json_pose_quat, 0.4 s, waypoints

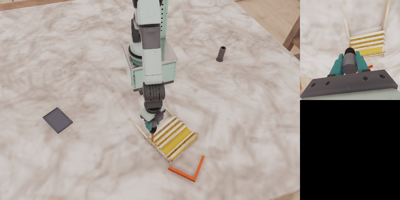R 415 -115 196, -1 0 -100, -42 91 0, 36. Camera 901 -280 1010, -59 19 -78, 30 95 0
{"arm": {"position": [0.415, -0.115, 0.196], "rotation": [0.005, 0.214, -0.977, 0.000], "gripper": 0.036}}

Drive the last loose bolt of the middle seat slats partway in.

{"arm": {"position": [0.415, -0.115, 0.189], "rotation": [0.006, 0.213, -0.977, 0.001], "gripper": 0.000}}
